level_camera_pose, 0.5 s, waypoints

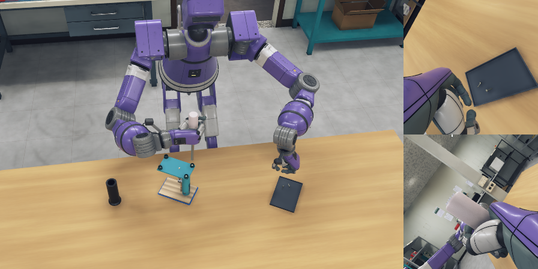R 29 1025 1065, 53 -4 85, 85 -2 -53, 0, tips 35 63 103, 20 37 69, 6 36 69, -9 32 63. L 335 1292 1056, -40 89 23, -91 -41 3, 2, tips 18 -34 107, 18 -60 108, 6 -44 74, -10 -40 66. Base. Camera 1362, 2 72 69, 100 -3 0
R507756516553496585585498447000t500500500i500500500m500500500r500500500 L584823514460589523409459503002t500500500i500500500m500500500r500500500 B500500500

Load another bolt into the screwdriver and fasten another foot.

R507756516552496585585498448000t499502499i502510488m500510488r499509492 L595831514489599501401489487002m500500499r500500499
